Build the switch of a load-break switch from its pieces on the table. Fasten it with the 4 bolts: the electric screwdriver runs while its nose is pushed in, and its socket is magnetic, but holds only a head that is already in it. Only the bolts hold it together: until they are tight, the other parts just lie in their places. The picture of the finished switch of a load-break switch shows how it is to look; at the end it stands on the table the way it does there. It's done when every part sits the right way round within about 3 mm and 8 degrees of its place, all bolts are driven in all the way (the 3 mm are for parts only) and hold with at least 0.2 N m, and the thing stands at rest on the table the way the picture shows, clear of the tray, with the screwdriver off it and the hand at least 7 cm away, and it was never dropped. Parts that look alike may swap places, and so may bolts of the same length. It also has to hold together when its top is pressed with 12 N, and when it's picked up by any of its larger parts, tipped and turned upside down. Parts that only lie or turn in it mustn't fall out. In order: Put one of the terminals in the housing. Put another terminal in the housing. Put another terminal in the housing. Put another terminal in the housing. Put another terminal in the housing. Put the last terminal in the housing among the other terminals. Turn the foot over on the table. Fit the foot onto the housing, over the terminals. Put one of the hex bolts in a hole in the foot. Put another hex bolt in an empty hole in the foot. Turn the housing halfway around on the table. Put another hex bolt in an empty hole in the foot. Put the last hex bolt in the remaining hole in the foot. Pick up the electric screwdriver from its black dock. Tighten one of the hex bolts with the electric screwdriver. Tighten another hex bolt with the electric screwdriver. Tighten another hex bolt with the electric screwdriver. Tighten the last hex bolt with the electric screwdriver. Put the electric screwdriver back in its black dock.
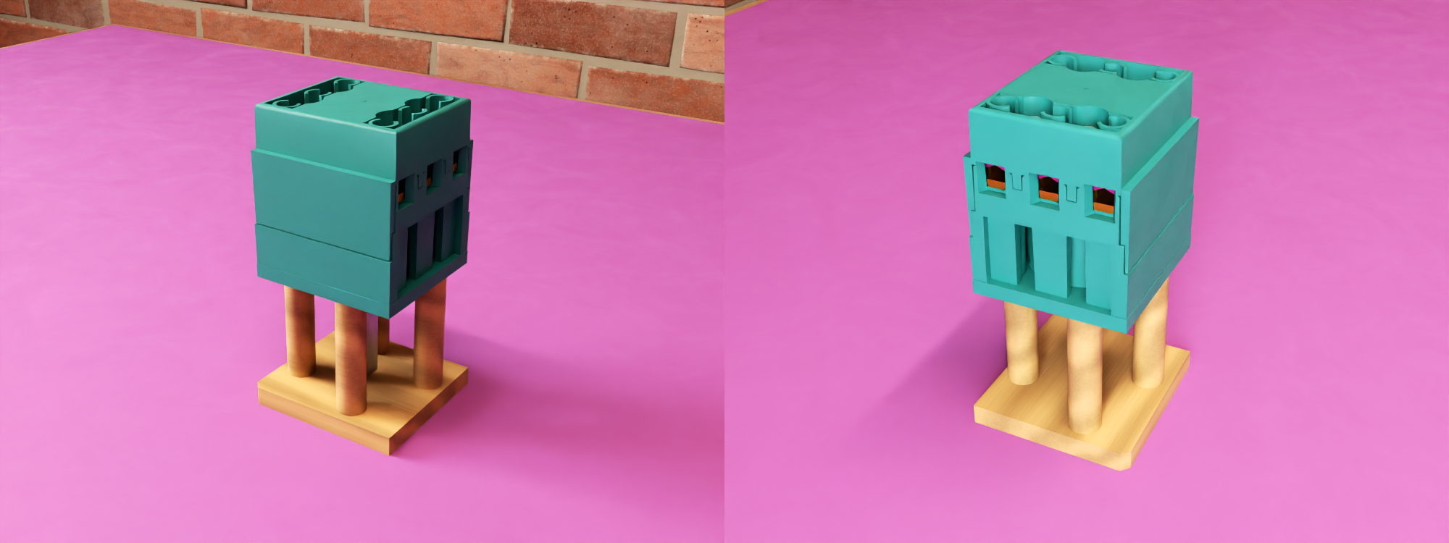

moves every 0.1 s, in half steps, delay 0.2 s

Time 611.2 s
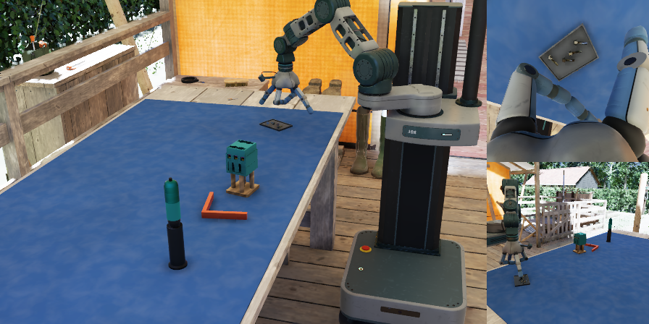C524 R537689816500600500558500581000t500492621i617500644m500508619r383500644e575583769

hold
hold
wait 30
R496504499500512500500
R491512499500530500500
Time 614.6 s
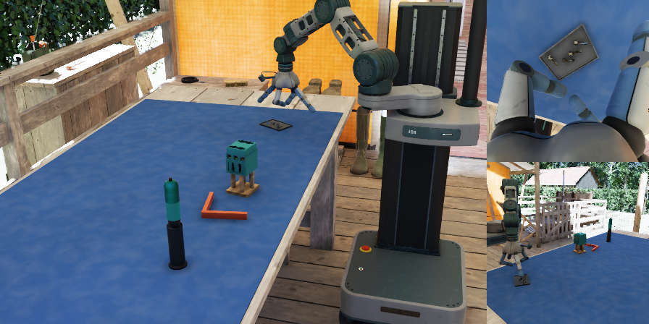C524 R537689816500600500558500581010t500485627i624500638m500515628r376500638e575583769

R484522494500550500500
R478528490500568500500
R473532489500578500500
R473532489500580500500
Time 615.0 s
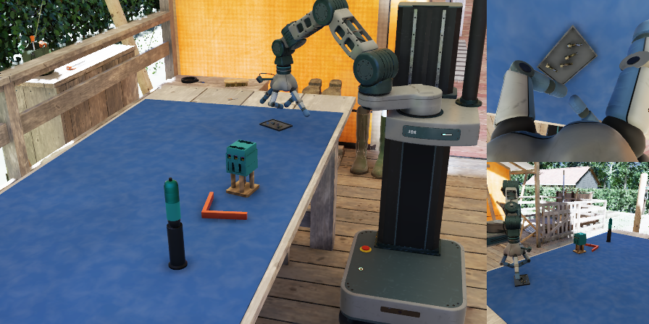C524 R535692816500600500577500563010t500485627i624500638m500515628r376500638e573585770

R478532490500566500500
R483534489502550501500
R490538493502530501500
R497536498
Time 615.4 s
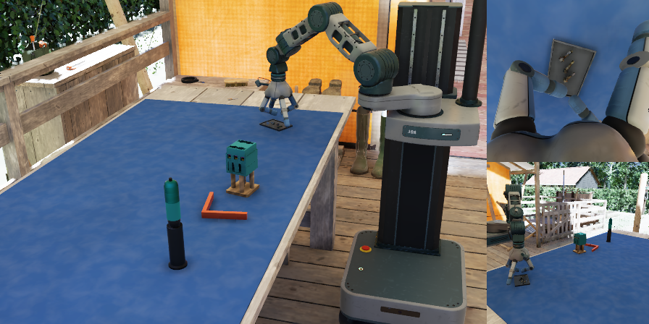C524 R530699813501600500599500517010t500485627i624500638m500515628r376500638e569591770

R502526501
hold
hold
hold
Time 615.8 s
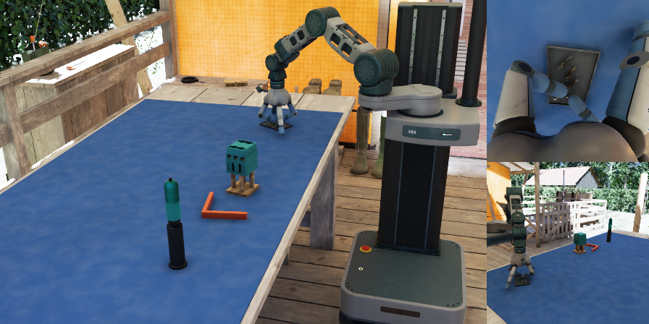C524 R529705813500600500600500508010t500485627i624500638m500515628r376500638e567595771

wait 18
R500504500500502500500
R497508501
R496510502500502500500
R496508502
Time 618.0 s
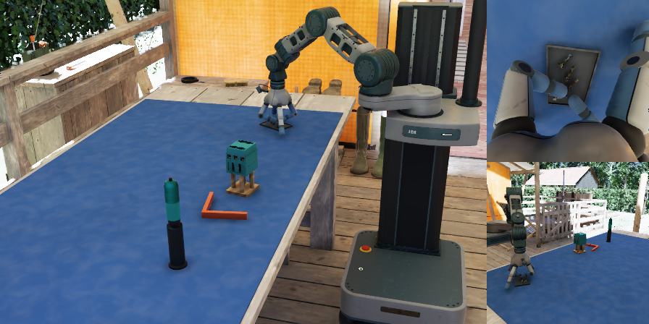C524 R529705813500600500600500508010t500485627i624500638m500515628r376500638e567595771

R499508502
R500508500
R500508500
R500508500
